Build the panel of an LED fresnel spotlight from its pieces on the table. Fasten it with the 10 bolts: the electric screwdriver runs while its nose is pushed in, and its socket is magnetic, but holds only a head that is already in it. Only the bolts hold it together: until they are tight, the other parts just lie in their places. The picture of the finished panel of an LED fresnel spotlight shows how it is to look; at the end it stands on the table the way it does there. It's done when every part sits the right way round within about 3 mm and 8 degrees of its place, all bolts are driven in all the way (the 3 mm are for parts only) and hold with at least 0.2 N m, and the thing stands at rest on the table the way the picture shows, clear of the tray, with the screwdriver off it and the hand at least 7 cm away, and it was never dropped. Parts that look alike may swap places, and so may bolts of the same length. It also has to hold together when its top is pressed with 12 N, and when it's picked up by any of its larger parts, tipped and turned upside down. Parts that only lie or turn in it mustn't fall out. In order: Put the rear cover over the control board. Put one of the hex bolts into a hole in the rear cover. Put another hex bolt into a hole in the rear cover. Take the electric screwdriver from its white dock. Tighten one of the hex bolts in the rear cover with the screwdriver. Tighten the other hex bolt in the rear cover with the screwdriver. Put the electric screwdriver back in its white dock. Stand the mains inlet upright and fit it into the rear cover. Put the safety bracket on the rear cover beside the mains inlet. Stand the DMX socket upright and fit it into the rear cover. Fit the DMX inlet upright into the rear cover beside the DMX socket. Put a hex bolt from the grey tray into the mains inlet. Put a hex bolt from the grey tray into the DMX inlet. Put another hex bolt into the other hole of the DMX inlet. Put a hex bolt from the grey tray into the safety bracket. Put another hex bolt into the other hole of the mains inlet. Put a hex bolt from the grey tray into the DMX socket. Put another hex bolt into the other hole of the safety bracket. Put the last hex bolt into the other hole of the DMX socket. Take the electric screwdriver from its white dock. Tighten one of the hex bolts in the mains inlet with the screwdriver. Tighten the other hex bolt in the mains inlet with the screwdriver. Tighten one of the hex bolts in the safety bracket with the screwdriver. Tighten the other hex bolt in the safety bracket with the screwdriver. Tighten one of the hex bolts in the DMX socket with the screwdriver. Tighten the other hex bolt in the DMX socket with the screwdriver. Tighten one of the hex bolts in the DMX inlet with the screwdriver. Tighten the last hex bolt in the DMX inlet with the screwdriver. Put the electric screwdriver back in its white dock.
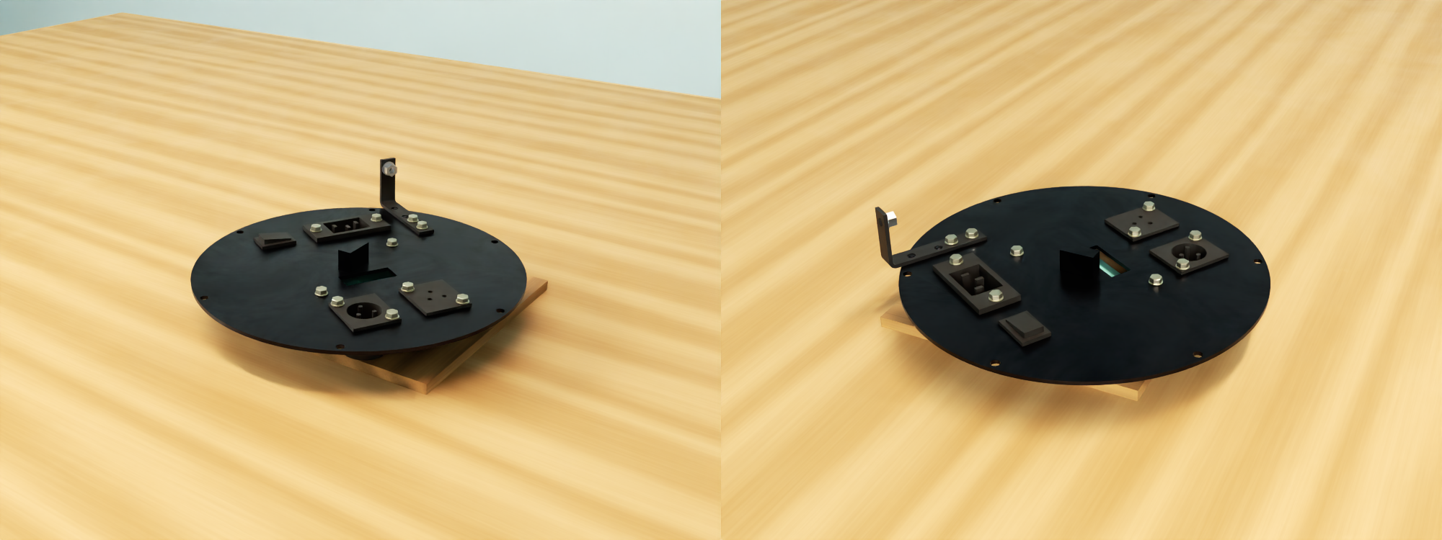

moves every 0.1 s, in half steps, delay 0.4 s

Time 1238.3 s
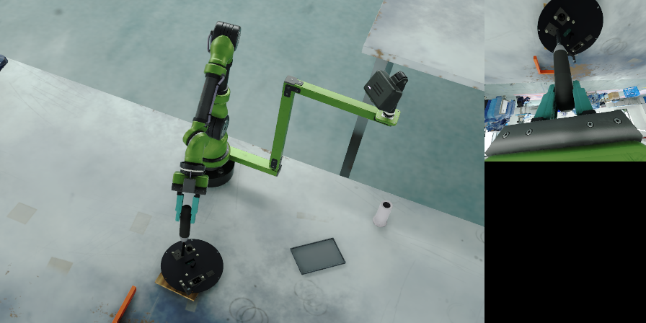C548 R495855504493574433600502492031e516774609

hold
hold
hold
R502510501
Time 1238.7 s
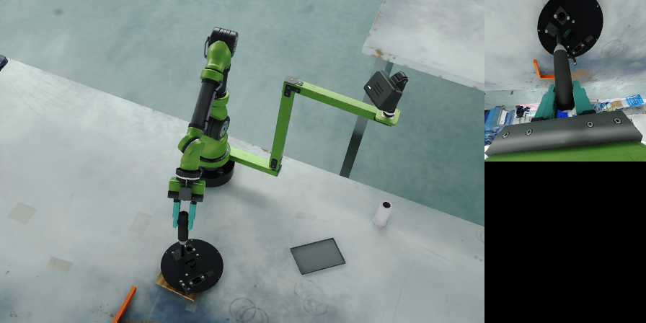C548 R493855499495581442600500491031e514773600

hold
hold
R501510503
hold
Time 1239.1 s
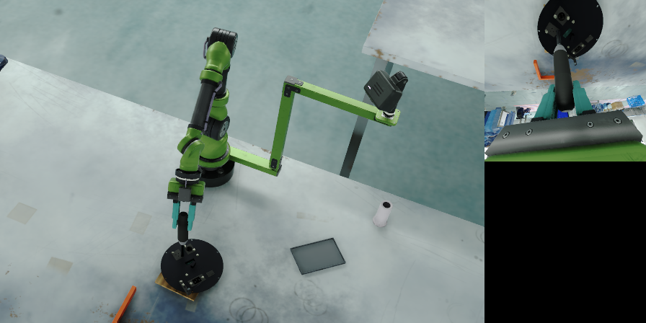C548 R493855499495581442600500491031e513773600

hold
hold
hold
hold
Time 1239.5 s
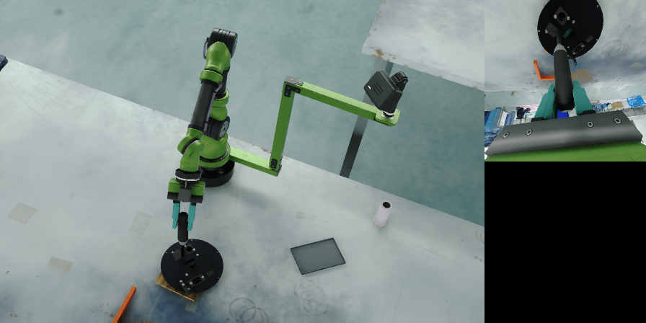C548 R493855499495581442600500491031e513773599

R504510501
hold
hold
R501510503
